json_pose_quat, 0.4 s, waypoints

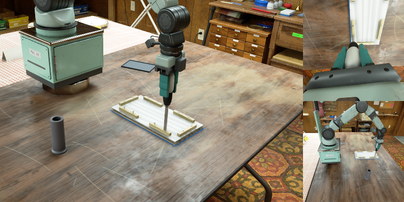R 546 -12 172, 0 -1 -100, -12 99 -1, 35. Camera 1155 -823 655, -57 68 -46, 75 66 5
{"arm": {"position": [0.546, -0.012, 0.172], "rotation": [0.001, -0.061, 0.998, -0.003], "gripper": 0.035}}

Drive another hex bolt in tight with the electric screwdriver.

{"arm": {"position": [0.544, -0.012, 0.168], "rotation": [-0.001, -0.060, 0.998, -0.003], "gripper": 0.025}}
